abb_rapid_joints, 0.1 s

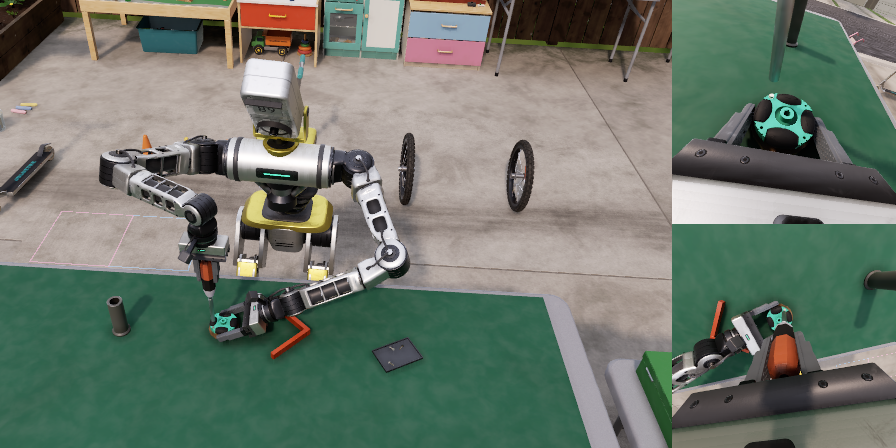R joints 112 33 -98 98 -71 91 -117, 438 -120 219, 0 0 -100, 0 -100 0, 30. L joints 69 27 -105 95 -56 8 -59, 412 -99 15, 11 -89 -44, -99 -12 0, 78. Torso joints 327. Base. Camera 1525 248 1286, -78 -4 -62, -9 99 5
T_ROB_R: MoveAbsJ [111.8,33.3,-98.4,97.7,-71.4,91.4,-116.6], vmax, fine, tool0;
T_ROB_R: g_MoveTo 30.3;
T_ROB_L: MoveAbsJ [69.2,26.6,-105.0,95.3,-56.1,8.3,-59.2], vmax, fine, tool0;
T_ROB_L: g_MoveTo 78.4;
Set_torso [326.8];
Set_base [0.0,0.0,0.0];

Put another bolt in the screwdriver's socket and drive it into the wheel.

T_ROB_R: MoveAbsJ [113.1,33.2,-98.5,97.3,-70.3,91.9,-116.9], vmax, fine, tool0;
T_ROB_R: g_MoveTo 0.0;
T_ROB_L: MoveAbsJ [69.9,26.7,-105.5,95.9,-56.1,7.9,-58.7], vmax, fine, tool0;
T_ROB_L: g_MoveTo 104.3;
Set_torso [324.6];
